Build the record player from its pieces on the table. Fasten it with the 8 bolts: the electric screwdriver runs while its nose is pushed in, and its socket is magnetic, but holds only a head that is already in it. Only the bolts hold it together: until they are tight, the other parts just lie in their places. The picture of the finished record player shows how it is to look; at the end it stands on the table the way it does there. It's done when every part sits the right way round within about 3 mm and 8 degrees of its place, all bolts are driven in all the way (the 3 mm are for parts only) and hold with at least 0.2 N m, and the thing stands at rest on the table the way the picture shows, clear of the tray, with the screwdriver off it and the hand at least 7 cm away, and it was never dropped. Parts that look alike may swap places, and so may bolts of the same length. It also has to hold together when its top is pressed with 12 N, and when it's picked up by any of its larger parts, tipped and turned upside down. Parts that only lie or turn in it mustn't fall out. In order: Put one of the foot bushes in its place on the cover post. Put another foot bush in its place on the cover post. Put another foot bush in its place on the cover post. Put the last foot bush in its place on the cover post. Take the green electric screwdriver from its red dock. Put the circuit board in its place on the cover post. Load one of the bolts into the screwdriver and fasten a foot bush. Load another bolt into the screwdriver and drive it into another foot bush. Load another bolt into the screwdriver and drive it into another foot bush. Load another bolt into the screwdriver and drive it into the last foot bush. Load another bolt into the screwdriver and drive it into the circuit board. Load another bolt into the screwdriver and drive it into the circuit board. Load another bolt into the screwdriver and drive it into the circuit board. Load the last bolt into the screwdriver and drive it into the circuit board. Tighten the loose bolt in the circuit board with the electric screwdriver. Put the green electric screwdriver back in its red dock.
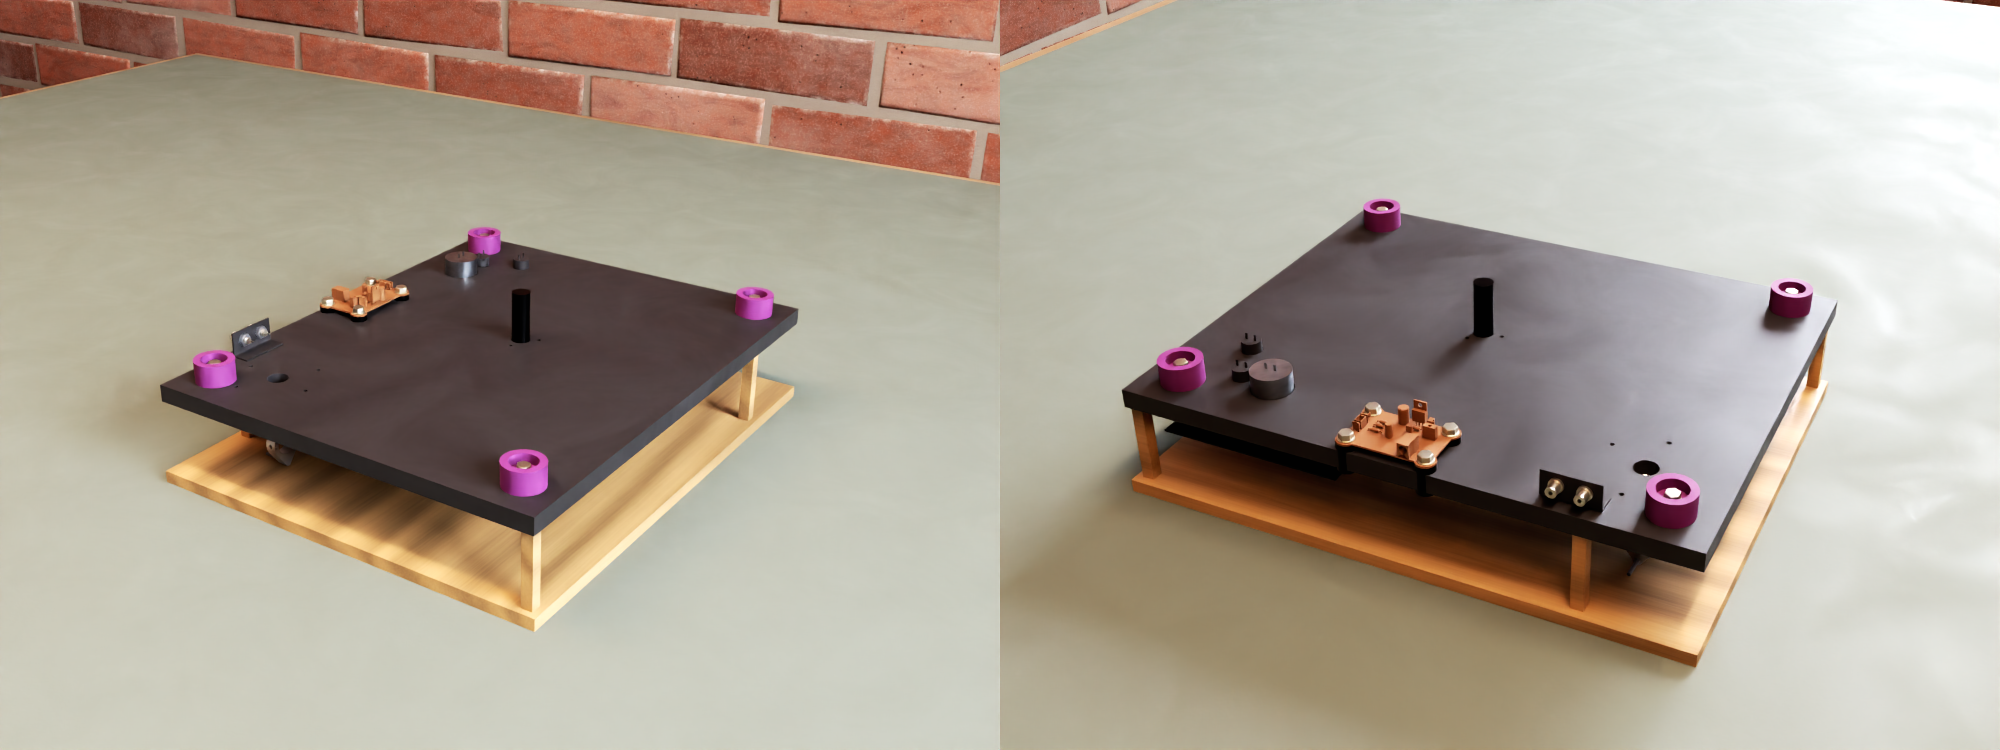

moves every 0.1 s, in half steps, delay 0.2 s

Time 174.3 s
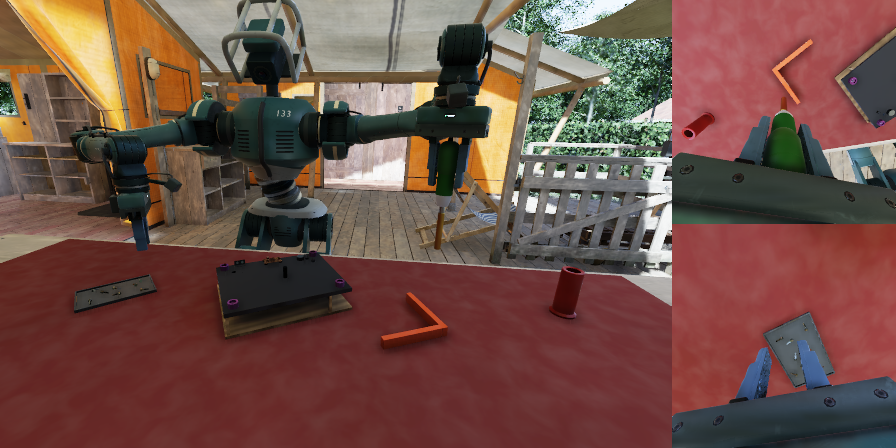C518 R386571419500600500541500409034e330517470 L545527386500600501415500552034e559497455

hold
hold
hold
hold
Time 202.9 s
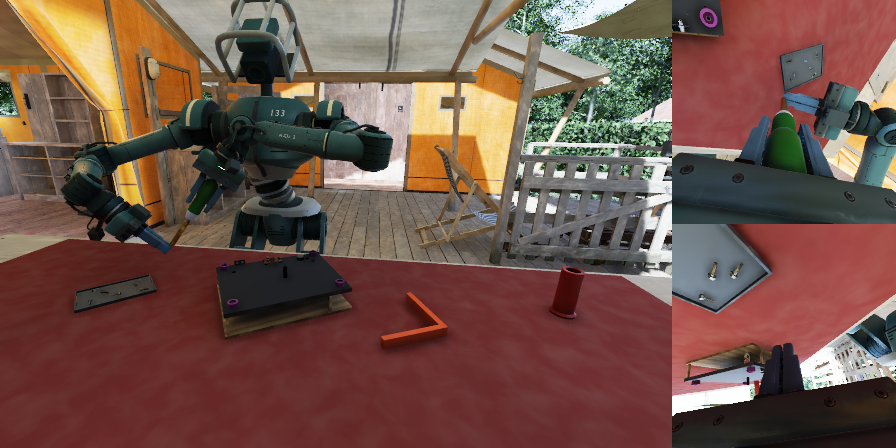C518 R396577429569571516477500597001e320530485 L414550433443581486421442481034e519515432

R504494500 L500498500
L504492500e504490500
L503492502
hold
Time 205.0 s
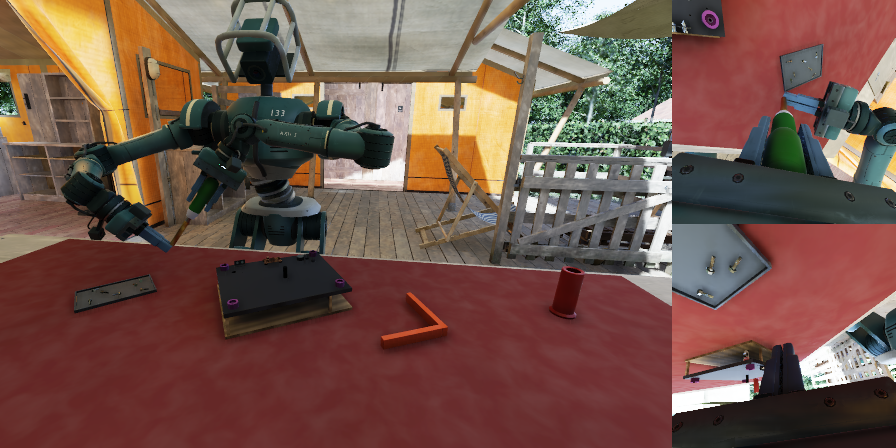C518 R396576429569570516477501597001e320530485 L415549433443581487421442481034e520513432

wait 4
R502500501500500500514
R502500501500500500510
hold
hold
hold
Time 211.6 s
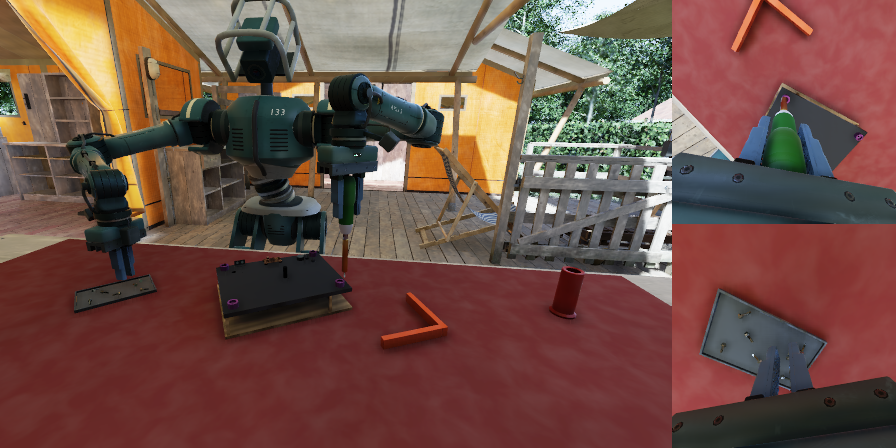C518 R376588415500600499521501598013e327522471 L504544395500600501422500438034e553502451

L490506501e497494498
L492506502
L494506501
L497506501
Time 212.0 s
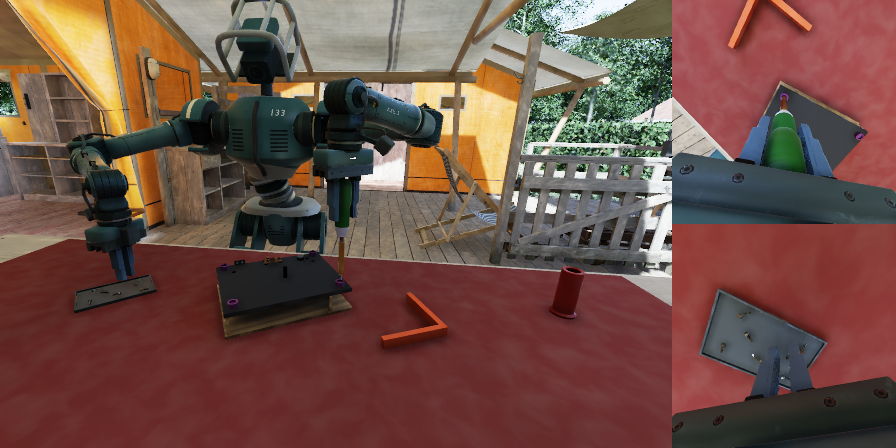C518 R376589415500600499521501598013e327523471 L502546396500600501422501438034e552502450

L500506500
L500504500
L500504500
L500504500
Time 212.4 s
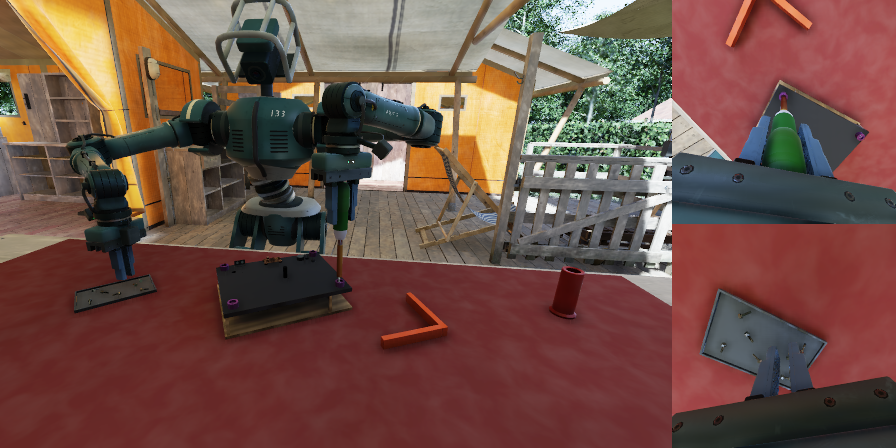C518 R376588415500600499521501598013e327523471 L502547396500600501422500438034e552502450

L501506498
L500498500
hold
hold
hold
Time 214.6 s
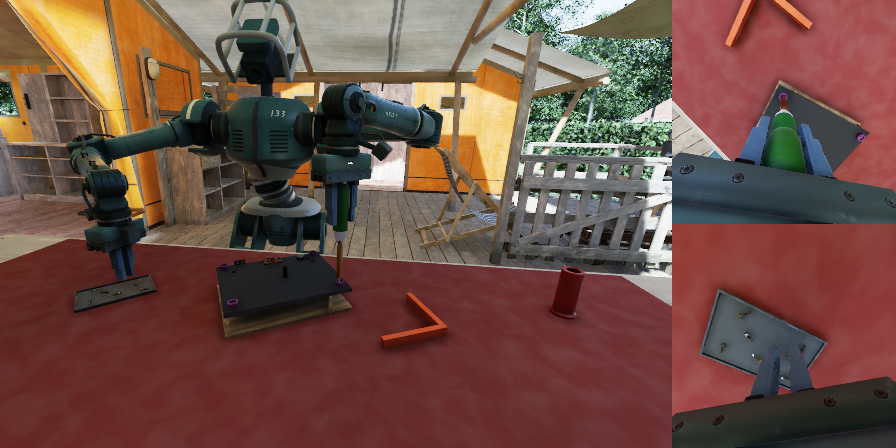C518 R376588415500600499521501598013e327523471 L502547396500600500422500438034e553503450

L500510500
hold
hold
L499510502
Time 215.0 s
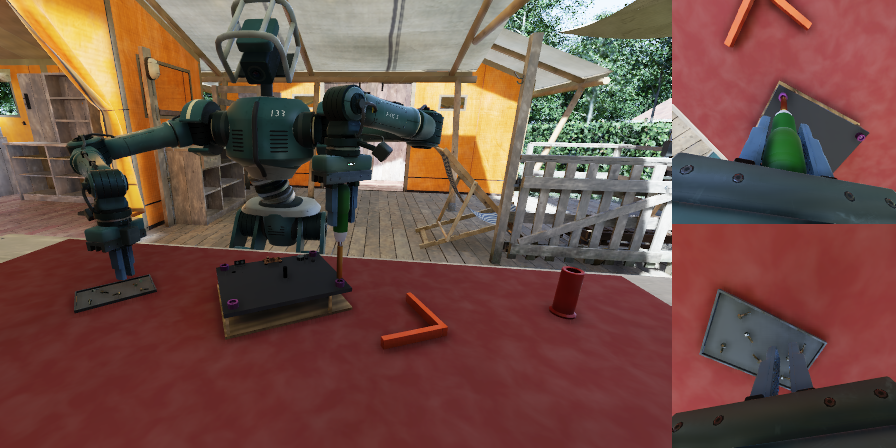C518 R376588415500600499521501598013e327523471 L502548396500600500422500438034e553503450

hold
L501512503
hold
L504510500
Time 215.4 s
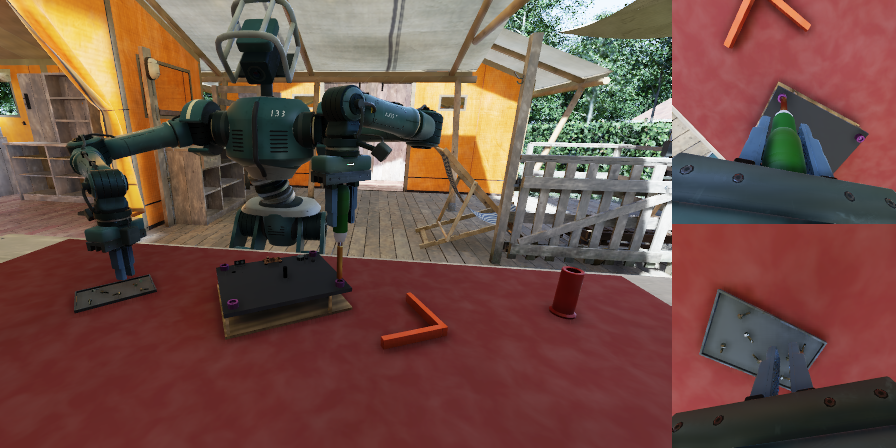C518 R376588415500600499521501598013e327523471 L502548395500600499422499438034e553503450

hold
L503512499
hold
L501510503
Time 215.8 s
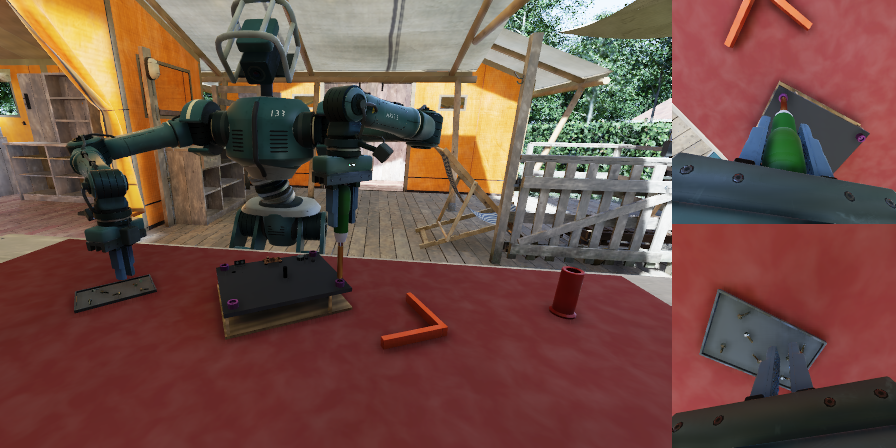C518 R376588415500600499521501598013e327523471 L502548395500600500422500438034e553503450

L501510503
hold
L501512503
hold
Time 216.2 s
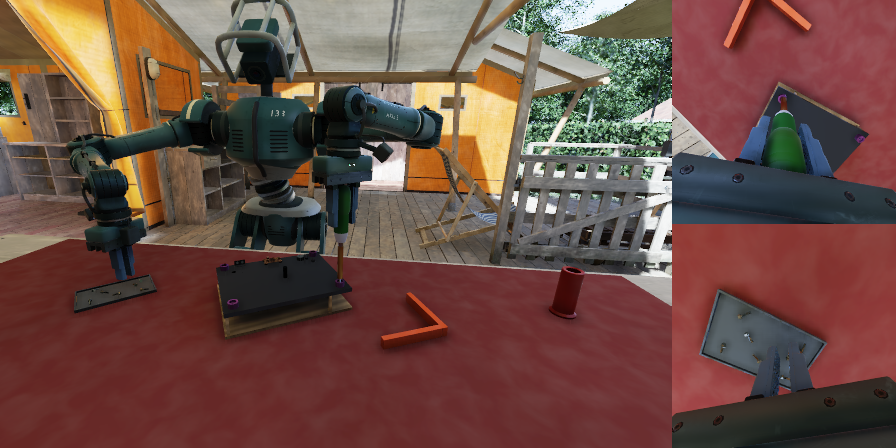C518 R376588415500600499521501598013e327523471 L502548395500600499422499437034e553503450

hold
hold
hold
hold
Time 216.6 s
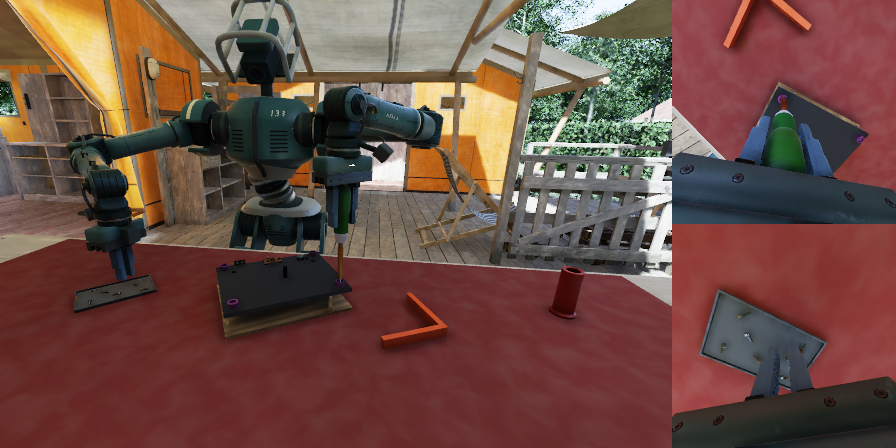C518 R376588415500600499521501598013e327523471 L502548395500600499422499437034e553503450

hold
hold
Le485590490
Re500500500
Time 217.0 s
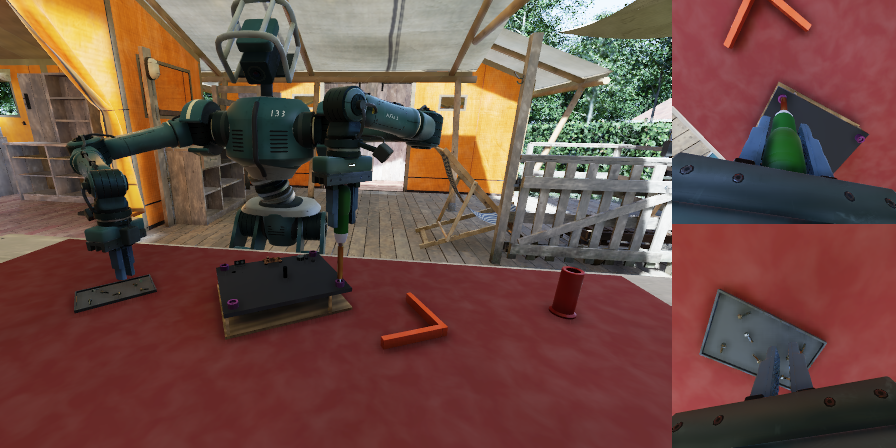C518 R376588415500600499521501598013e327523471 L502548395500600499422499437034e553503450

Le491556496
L503510502
hold
hold
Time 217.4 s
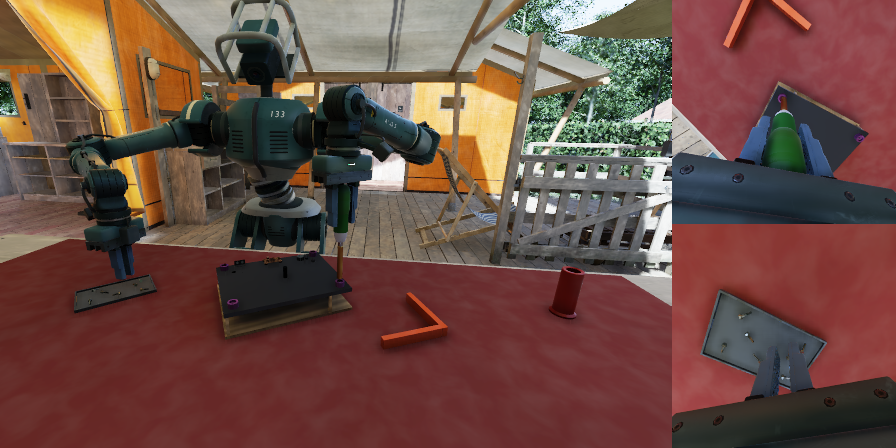C518 R376588415500600499521501598013e327523471 L502548395499600499422499437034e551514449

hold
hold
L501512503
hold
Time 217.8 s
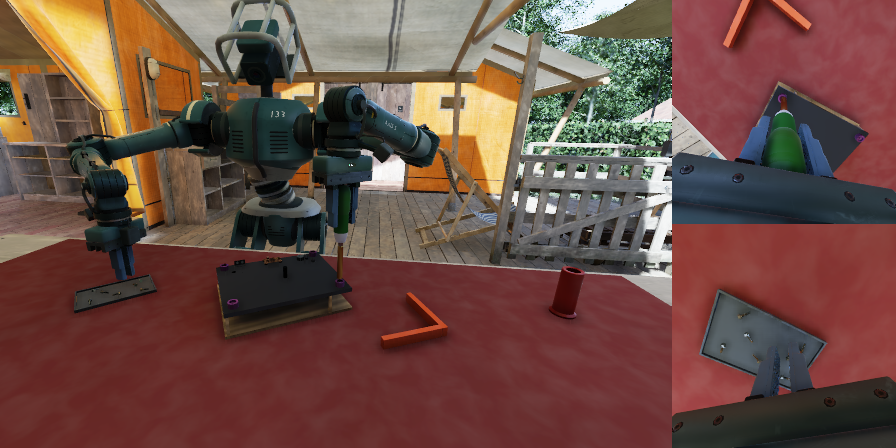C518 R376588415500600499521501598013e327523471 L502548395499600499422499438034e551514449

hold
hold
L503506502
L503500502e500492500
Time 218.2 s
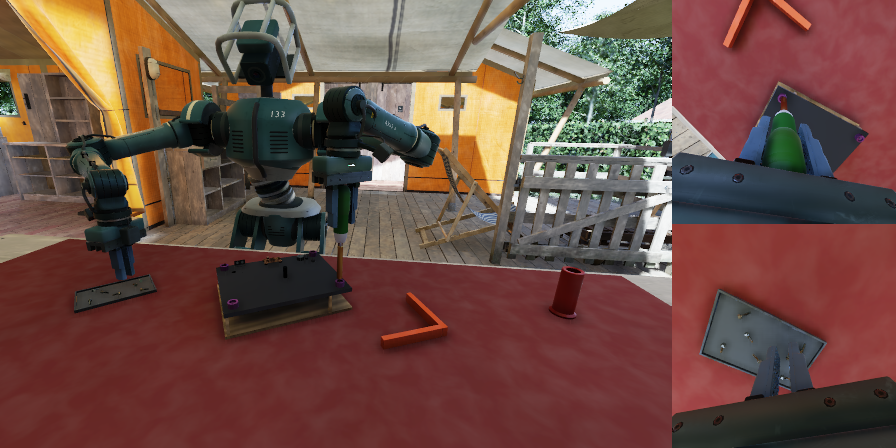C518 R376588415500600499521501598013e327523471 L502548395499600499422499437034e551514449

L502498501
hold
hold
hold
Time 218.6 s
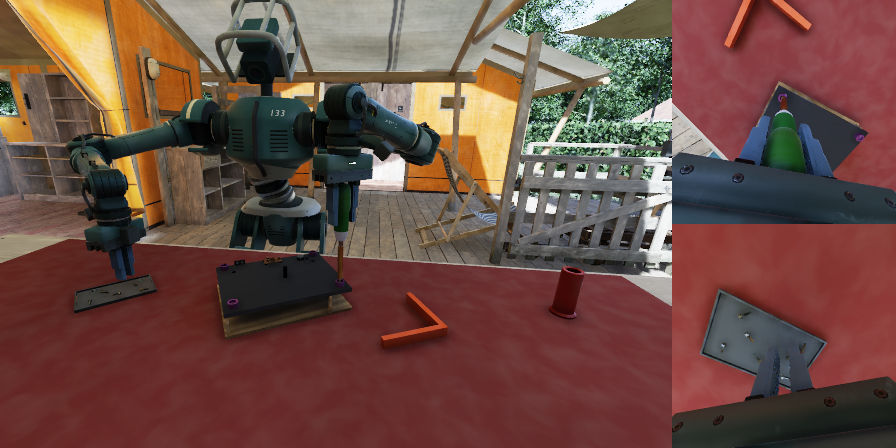C518 R376588415500600499521501598013e327523471 L502547395499600500422499438034e551513449

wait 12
L501506506
L502508508
L502508508
L501508506
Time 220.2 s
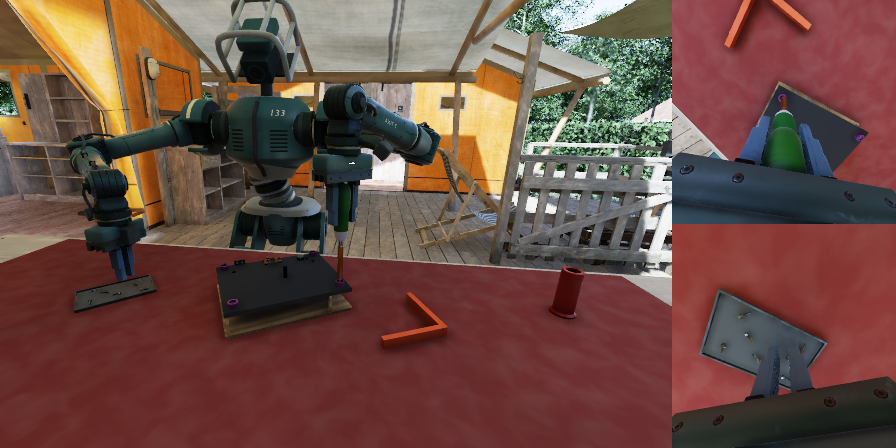C518 R376588415500600499521501598013e327523471 L502547396499600499422499438034e551513450

L502510504
L502510501
L501510503
L499510502
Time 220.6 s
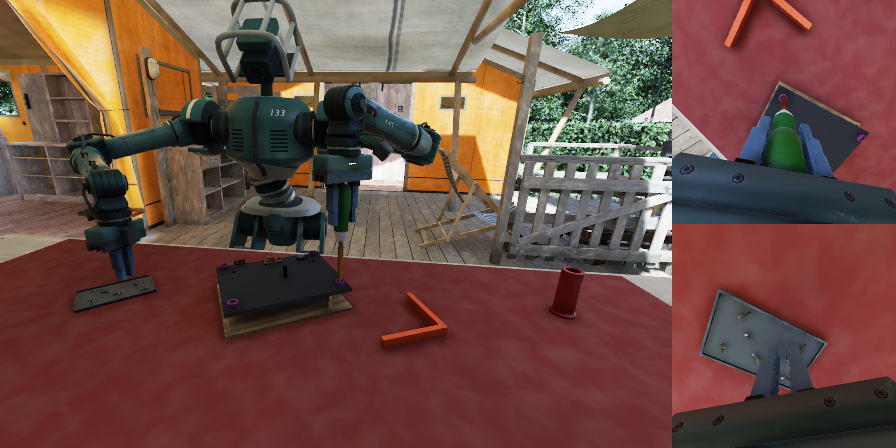C518 R376588415500600499521501598013e327523471 L502548396499600499422499438034e552513450

hold
L502510501
L502510501
L504510500
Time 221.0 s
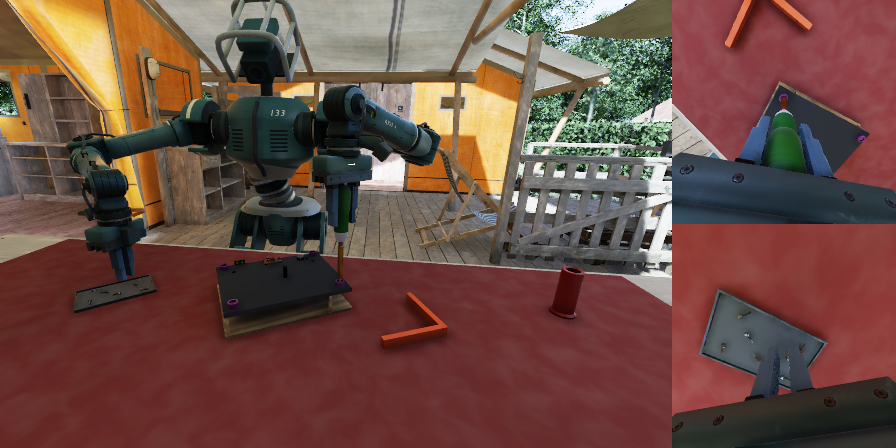C518 R376588415500600499521501598013e327523471 L502548396500600500422500438034e551513449

L503502502
L502506504
L498508503
hold
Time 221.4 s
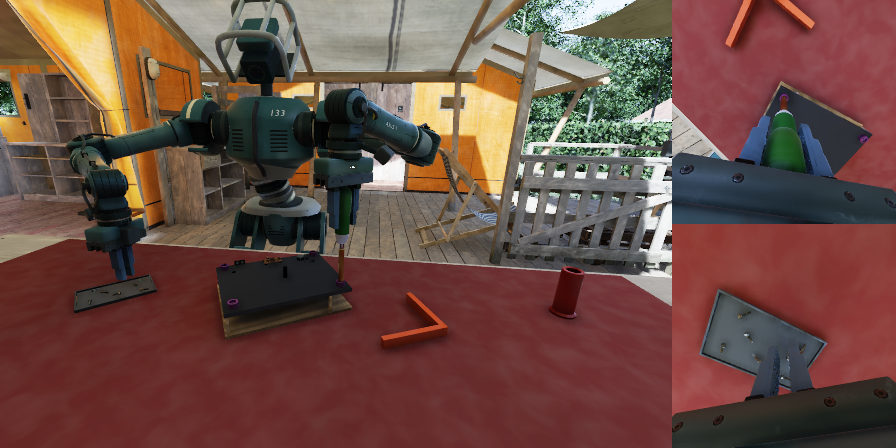C518 R376588415500600499521501598013e327523471 L503549396500600500422500438034e552514450

L497508501
L500508500
L501508498
L504510498
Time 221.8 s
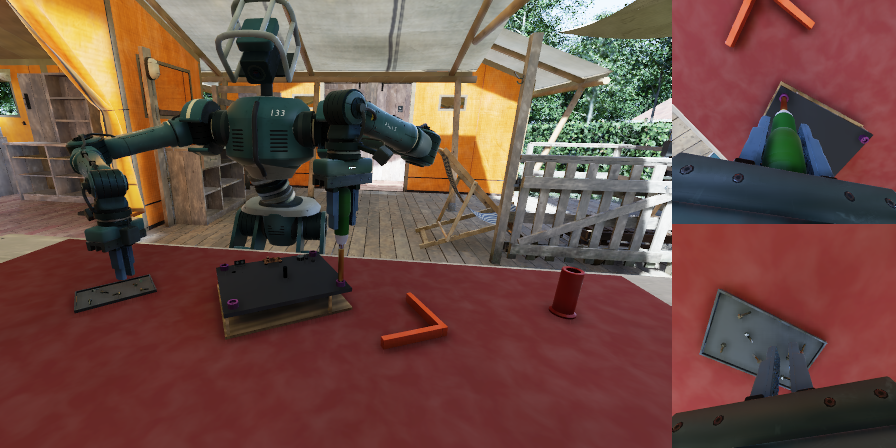C518 R376588415500600499521501598013e327523471 L502550396500600500422500438034e552514450

hold
hold
hold
hold
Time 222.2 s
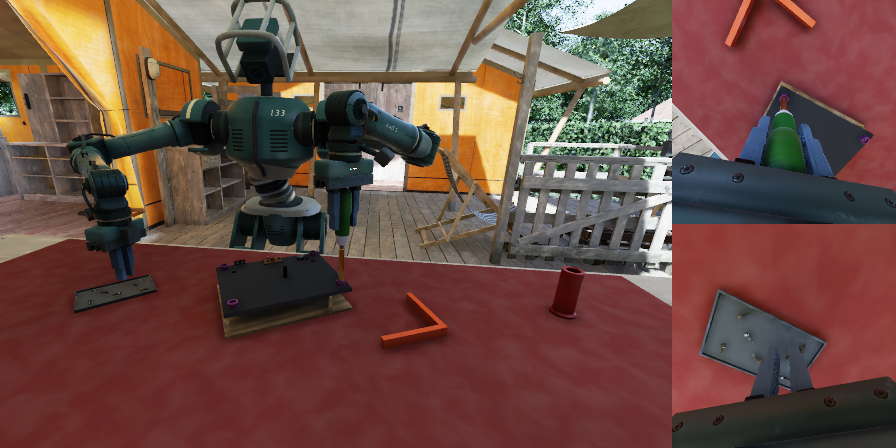C518 R376588415500600499521501598013e327523471 L503550396500600501422500438034e552514450

L502510501
hold
hold
hold
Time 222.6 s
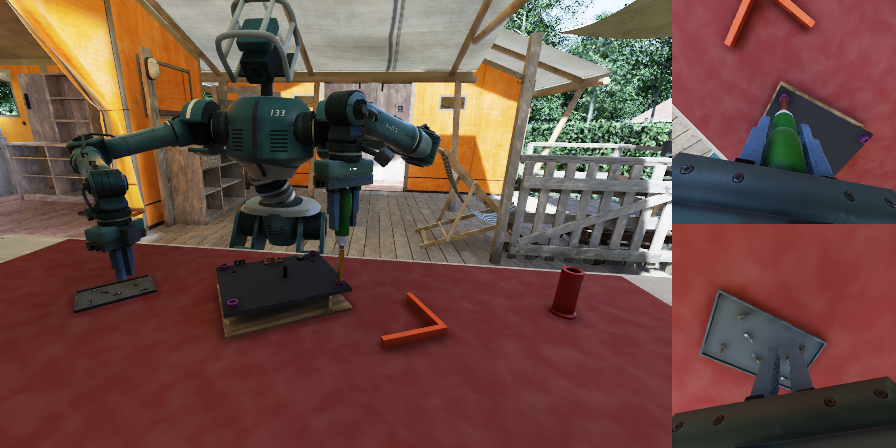C518 R376588415500600499521501598013e327523471 L503550396499600501422500438034e552514450

hold
hold
hold
hold
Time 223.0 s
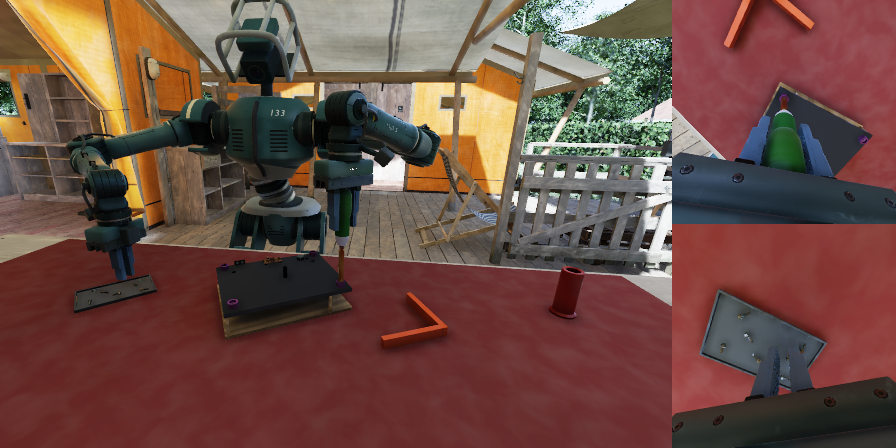C518 R376588415500600499521501598013e327523471 L503550396499600500422500438034e552514450

hold
hold
Le469584492
hold
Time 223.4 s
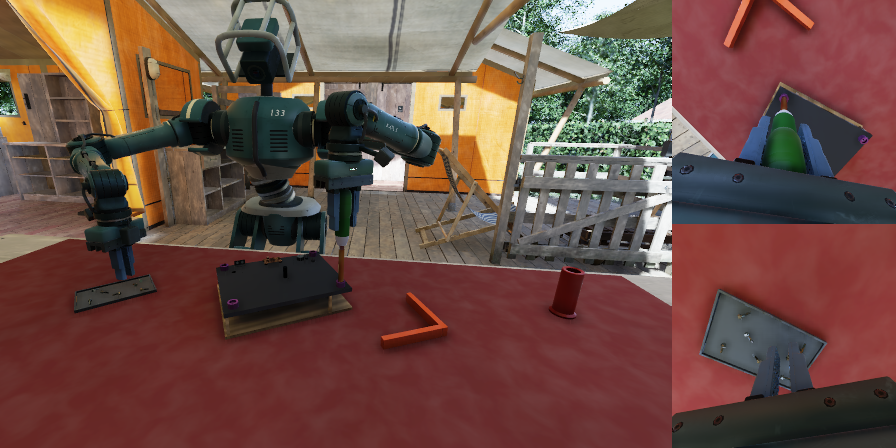C518 R376588415500600499521501598013e327523471 L503550396499600500422499438034e552514450

L502512501
hold
hold
L502510501
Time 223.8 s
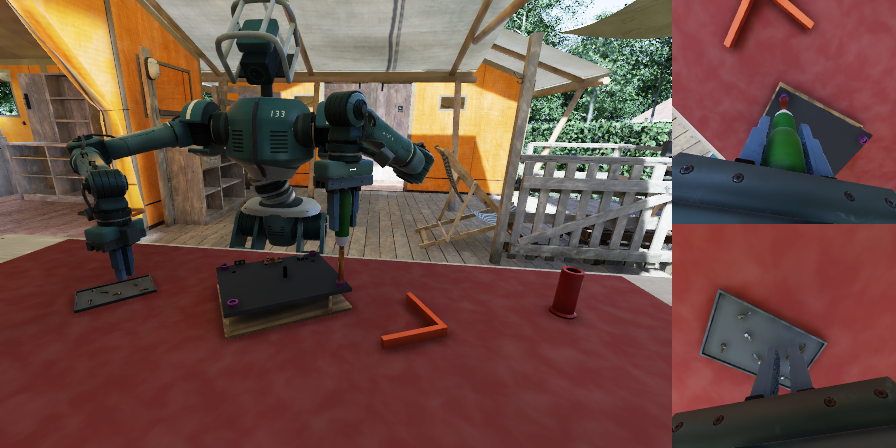C518 R376588415500600499521501598013e327523471 L503550396499600500422499438034e548524449

hold
hold
hold
hold
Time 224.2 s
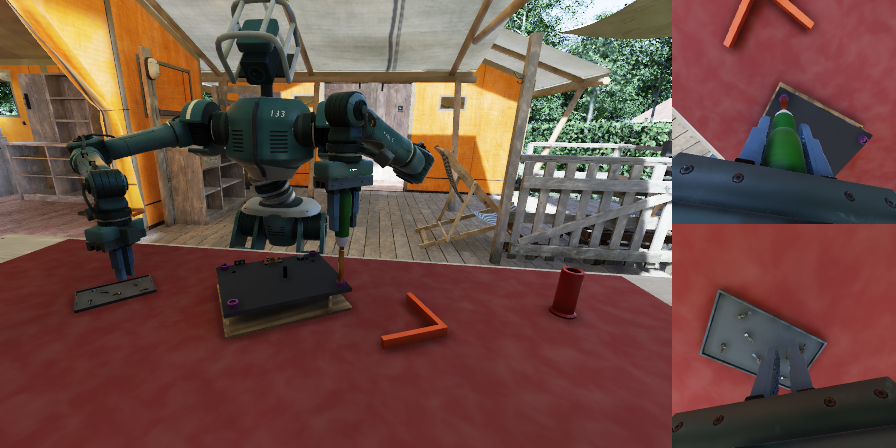C518 R376588415500600499521501598013e327523471 L503550396499600500422499438034e548524449

L502510501
hold
hold
hold
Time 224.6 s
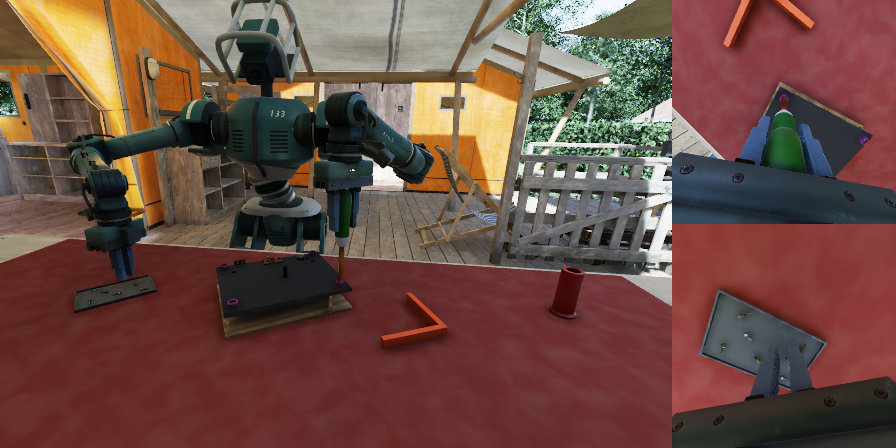C518 R376588415500600499521501598013e327523471 L503550396499600500422499438034e548524449

hold
L502510501
hold
hold
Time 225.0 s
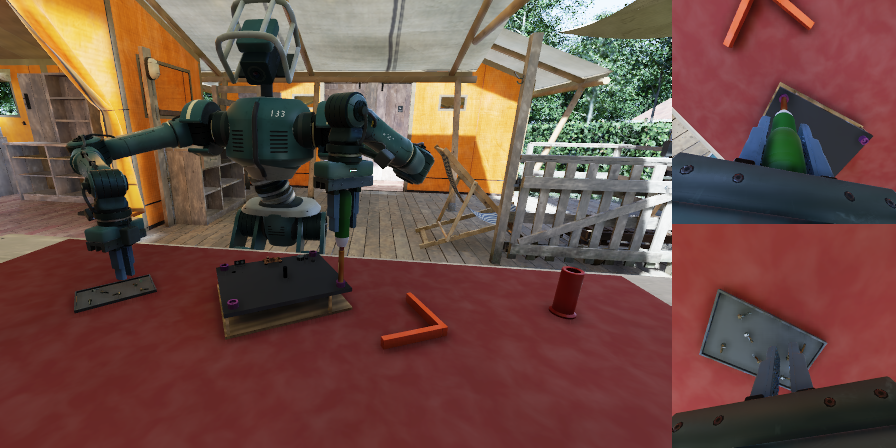C518 R376588415500600499521501598013e327523471 L503551396499600500422499438034e548524449

hold
L502510501
hold
hold
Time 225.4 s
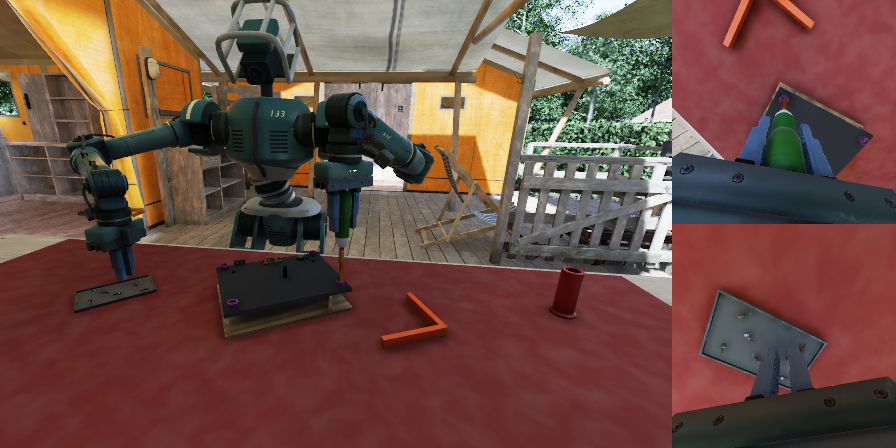C518 R376588415500600499521501598013e327523471 L503551396499600500422499438034e548524449

hold
hold
L502510501
hold
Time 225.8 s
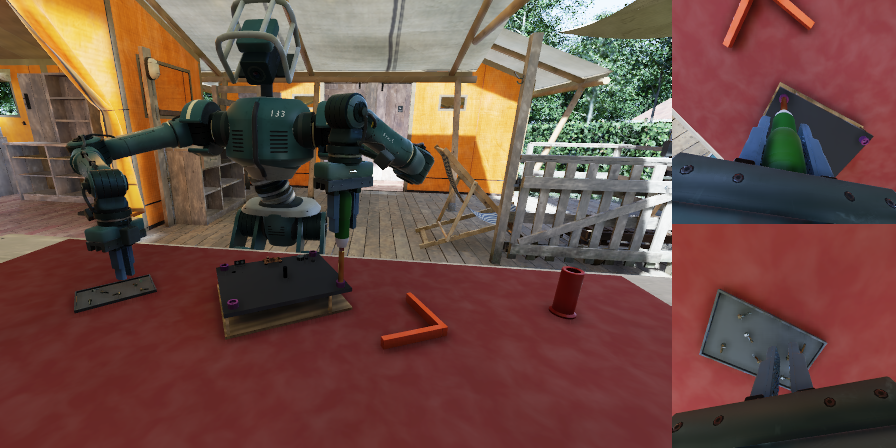C518 R376588415500600499521501598013e327523471 L503551396499600500422499438034e548524449

hold
hold
L502510501
hold
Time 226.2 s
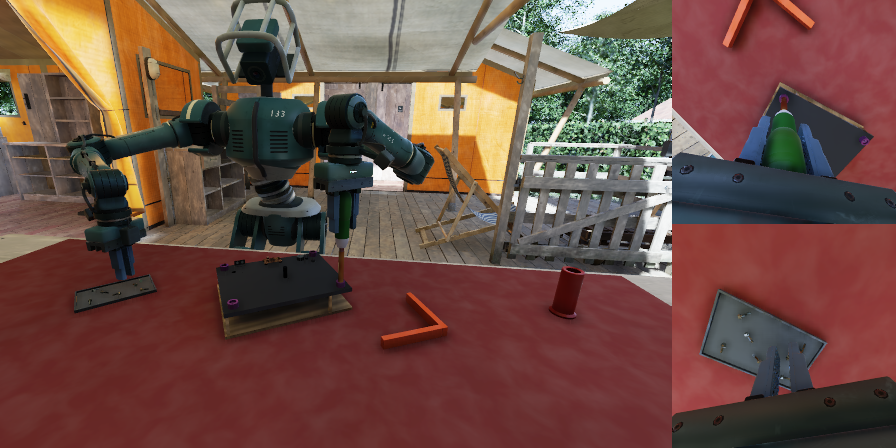C518 R376588415500600499521501598013e327523471 L503551396499600500422499438034e548525449

hold
hold
hold
hold
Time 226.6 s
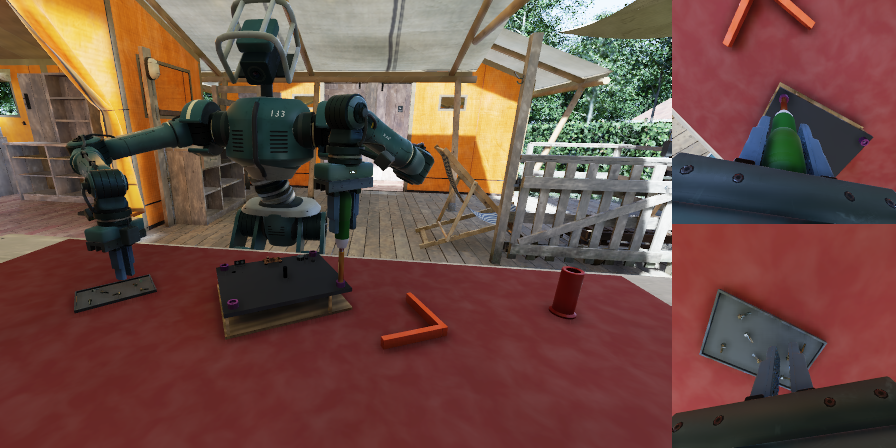C518 R376588415500600499521501598013e327523471 L503551396499600500422499438034e548525449

hold
hold
hold
hold
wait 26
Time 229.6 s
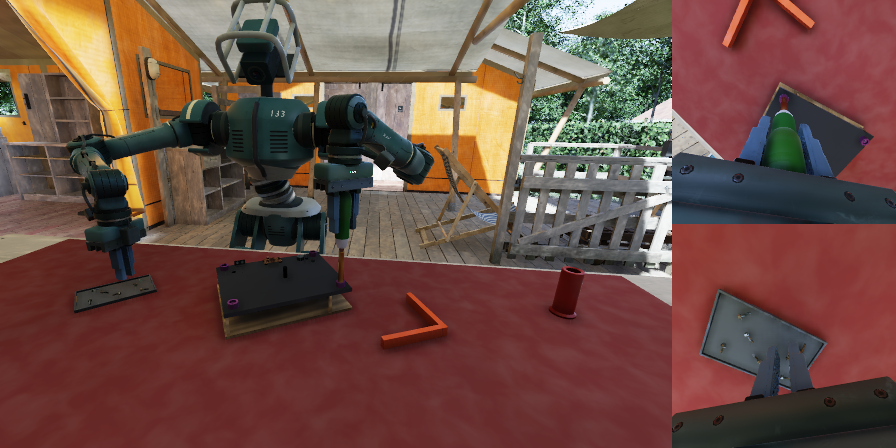C518 R376588415500600499521501598013e327523471 L503551396499600500422499438034e548525449

hold
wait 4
R503502499500506500497
R504504500500520500500
R506506502500530500500
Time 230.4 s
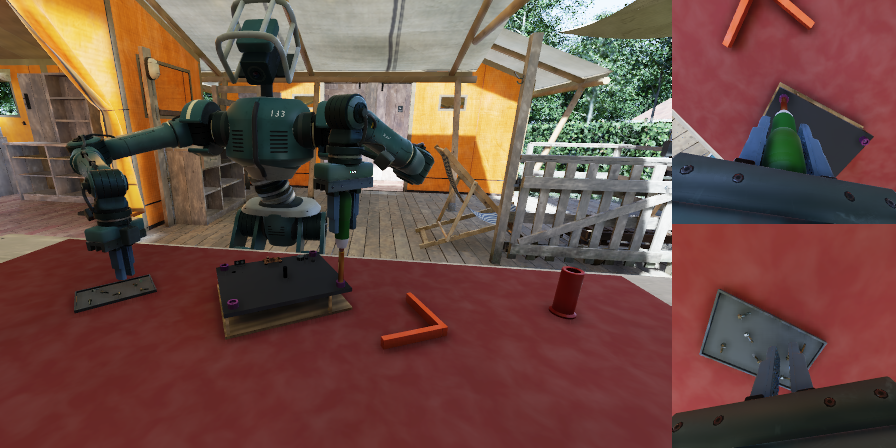C518 R376588415500600499522501598011e327523471 L503551396499600500422499438034e548525449

R508508503500534500500
R508510503500534500500
R508510503500534500500
R508510503500528500500
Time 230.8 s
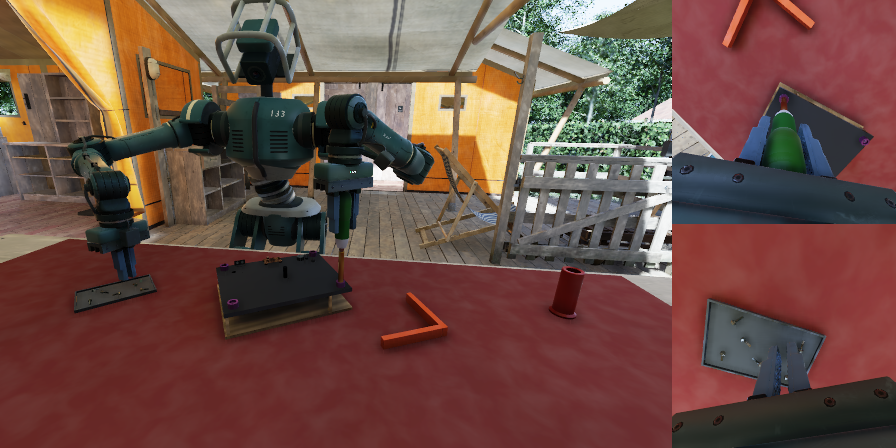C518 R378590415500600499542501591009e328525471 L503551396499600500422499438034e548525449

R504510500500516500500
R502512501
R500512500
R500512500
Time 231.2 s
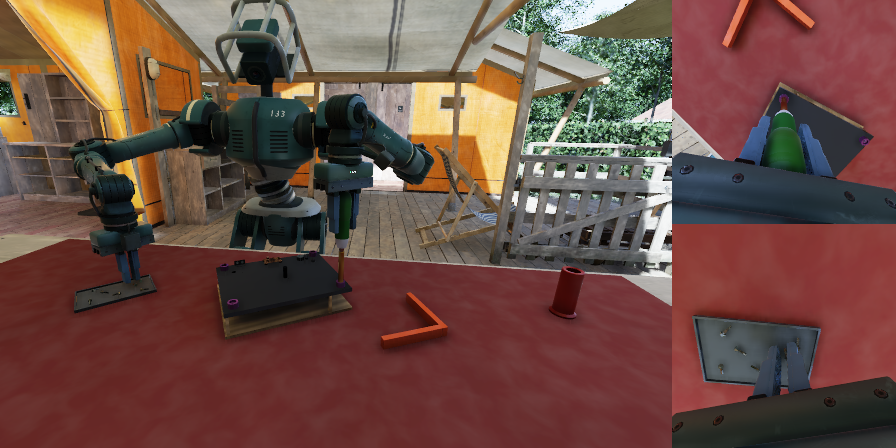C518 R379592416500600499556501583009e329526471 L503551396499600500422499438034e548525449

R500500500
hold
hold
hold
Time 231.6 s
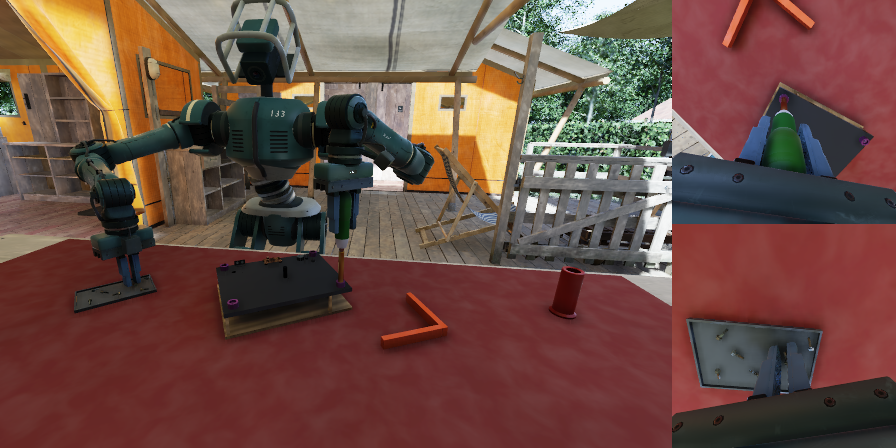C518 R379593416500600499556501583009e329526471 L503551396499600500422499438034e548525449

hold
hold
L502510501
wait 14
R500496500
R498488499
R498482499500500500504
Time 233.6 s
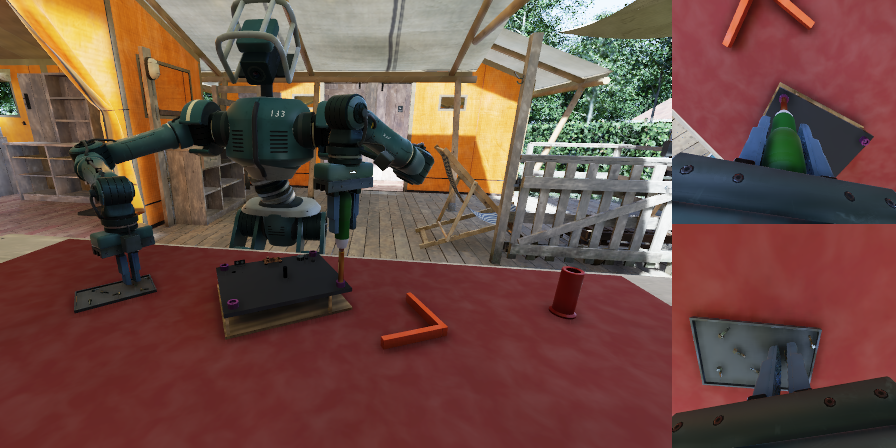C518 R379592416500600499556501583009e329526471 L503551396499600500422499438034e548525449

R498482499
R498486499
hold
R498500499502500501500
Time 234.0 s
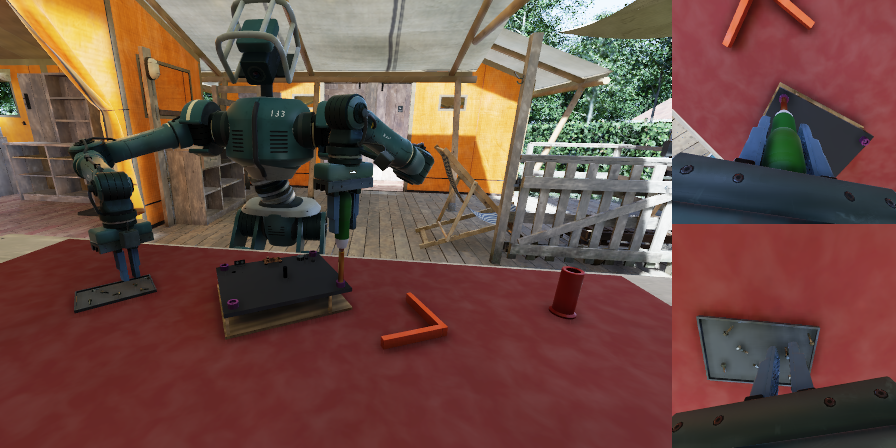C518 R378589416500600499556501583013e328525471 L503551396499600500422499438034e548525449

hold
hold
hold
hold
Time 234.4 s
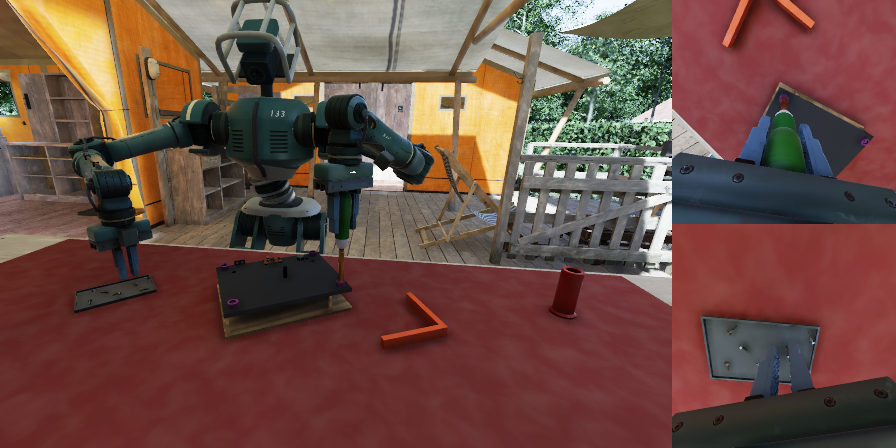C518 R378589416500600500556500583013e328525471 L503551396499600500422499438034e548525449

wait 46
R500500500500500500496
R503502499
R504508500
R506512499
R504514498
